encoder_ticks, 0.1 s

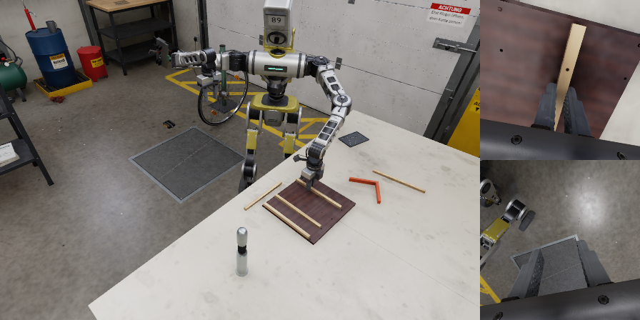R joints 98 72 -71 123 -73 111 5, 329 -292 303, -1 0 -100, 76 -65 0, 44. L joints 77 25 -96 50 -92 73 -100, 578 232 27, 0 1 -100, -81 59 0, 11. Torso joints 392. Base. Camera 1630 102 1011, -76 -14 -63, -19 98 0
3159,2863,1240,3444,1221,3306,2106,44,2920,2332,956,2612,999,2878,905,11,392,0,0,2048

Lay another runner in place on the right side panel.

3159,2863,1240,3444,1221,3306,2106,44,2917,2331,956,2608,999,2876,903,0,392,0,0,2048
